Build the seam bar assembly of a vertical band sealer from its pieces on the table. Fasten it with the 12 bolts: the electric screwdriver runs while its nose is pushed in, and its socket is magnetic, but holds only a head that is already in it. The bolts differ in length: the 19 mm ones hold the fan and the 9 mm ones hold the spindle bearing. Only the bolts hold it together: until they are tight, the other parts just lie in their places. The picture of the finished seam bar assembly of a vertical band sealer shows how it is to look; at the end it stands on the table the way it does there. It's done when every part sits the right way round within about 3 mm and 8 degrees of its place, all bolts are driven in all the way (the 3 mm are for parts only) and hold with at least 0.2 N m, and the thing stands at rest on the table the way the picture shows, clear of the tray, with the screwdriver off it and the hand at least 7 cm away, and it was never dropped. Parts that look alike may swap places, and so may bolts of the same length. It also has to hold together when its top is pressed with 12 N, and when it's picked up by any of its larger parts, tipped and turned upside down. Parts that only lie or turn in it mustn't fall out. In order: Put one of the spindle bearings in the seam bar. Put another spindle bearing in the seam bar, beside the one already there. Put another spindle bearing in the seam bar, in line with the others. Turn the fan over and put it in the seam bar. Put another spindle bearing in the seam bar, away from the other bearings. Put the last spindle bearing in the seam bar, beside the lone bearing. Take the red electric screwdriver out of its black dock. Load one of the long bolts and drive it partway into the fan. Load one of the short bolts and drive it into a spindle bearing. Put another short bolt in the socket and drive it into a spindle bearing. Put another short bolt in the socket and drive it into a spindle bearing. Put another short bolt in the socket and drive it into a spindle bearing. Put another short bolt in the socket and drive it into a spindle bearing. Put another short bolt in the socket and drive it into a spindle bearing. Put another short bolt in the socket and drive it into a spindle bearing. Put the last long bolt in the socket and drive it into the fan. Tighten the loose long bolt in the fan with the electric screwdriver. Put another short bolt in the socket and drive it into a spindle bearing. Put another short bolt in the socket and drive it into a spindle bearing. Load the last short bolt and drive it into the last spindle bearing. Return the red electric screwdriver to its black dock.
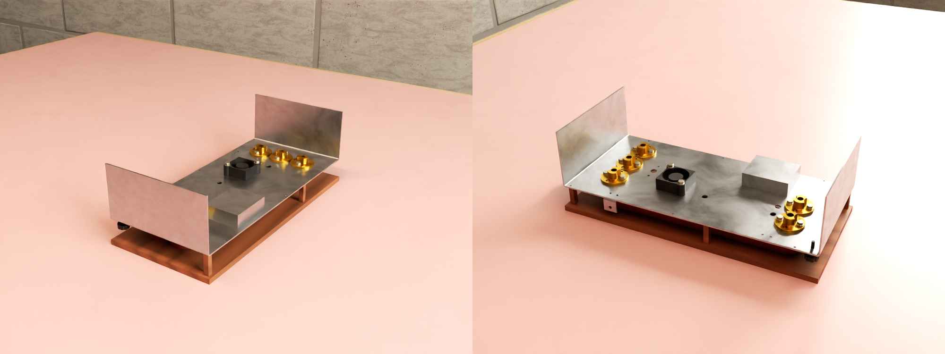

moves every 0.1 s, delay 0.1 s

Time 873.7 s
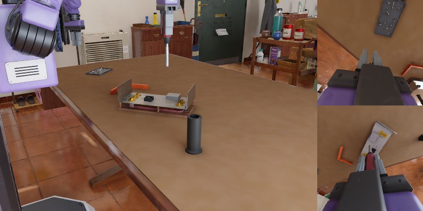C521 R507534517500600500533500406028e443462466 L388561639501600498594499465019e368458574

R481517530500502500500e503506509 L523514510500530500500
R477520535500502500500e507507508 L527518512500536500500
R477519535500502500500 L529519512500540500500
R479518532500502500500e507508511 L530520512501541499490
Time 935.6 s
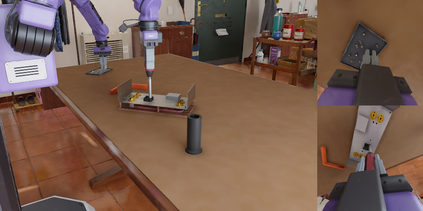C521 R491561502500600500521500402028e439457458 L417598660501600503600499503007e396489597

hold
hold
hold
R499503500
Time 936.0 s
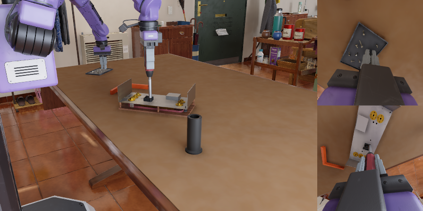C521 R491562502500600500521500402028e439457458 L417598660501600503600499503007e396489597

R499501500
R499499500
R499497500
R499494500
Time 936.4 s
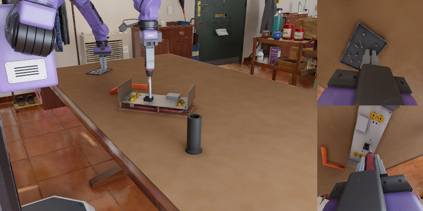C521 R491561502500600500521500402028e439457458 L417598660501600503600499503007e396489597

R499492500
R500488500
R499487500
R500490500
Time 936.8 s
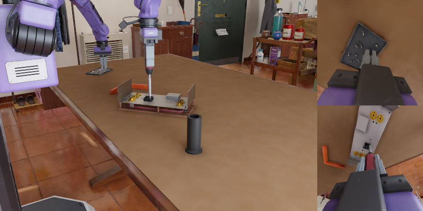C521 R491558502499600501521501402028e438456456 L417598660501600503600499503007e396489597

R500495500
hold
hold
hold
hold
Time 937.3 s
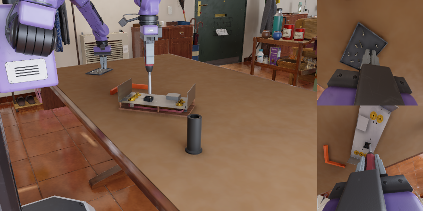C521 R491557502499600501521501402028e438456456 L417598660501600503600499503007e396489597

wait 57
L500501500
L500502500500498500500
L500504499
L500505499500498500500
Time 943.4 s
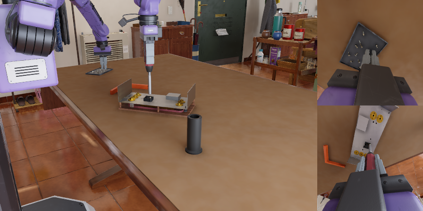C521 R491557502499600501521501402028e438456456 L417598660500600503600499504007e396490597

L499506499
L499506500
L499505500
L500504500
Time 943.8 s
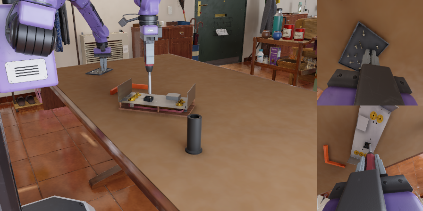C521 R491557502499600501521501402028e438456456 L417600660500600503600499505007e396491598

L500504499
hold
L499502500
L500500500
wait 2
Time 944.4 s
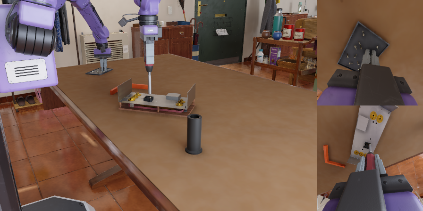C521 R491557502499600501521501402028e438456456 L417601659500600503600499505007e396491598

hold
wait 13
L499500500500500500503
L499500500500500500503
hold
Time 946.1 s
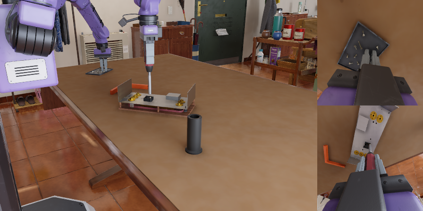C521 R491557502499600501521501402028e438456456 L417601659500600503600499505009e396491598

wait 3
L500500500500500500503
L500500500500500500503
L500500500500500500495
hold
